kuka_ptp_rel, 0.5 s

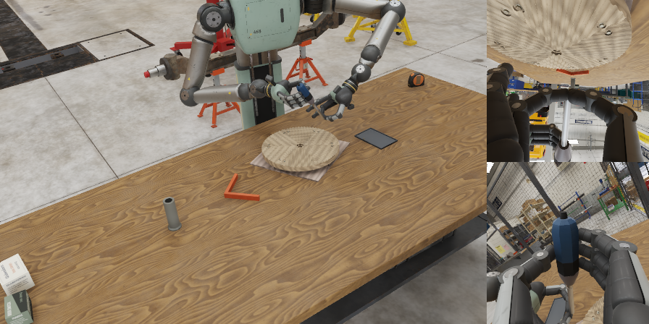R joints 6 29 -44 123 19 -14 139, 564 -16 1037, 86 49 16, 50 -71 -50, 25, tips 0 -23 145, 23 20 147, 0 19 146, -23 19 146. L joints 76 55 -100 107 -24 11 -26, 545 73 897, 21 -78 -60, 97 26 0, 0, tips 0 9 129, 23 -78 145, 0 -5 131, -23 -78 145. Torso joints 723. Base. Camera 2112 -591 1801, -83 17 -53, 27 96 -11

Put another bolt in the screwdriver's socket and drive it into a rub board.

R: GRIP(10.1)
L: PTP_REL {A1 0.70, A2 -0.48, A3 0.69, A4 0.47, A5 -0.86, A6 -0.46, A7 1.13}
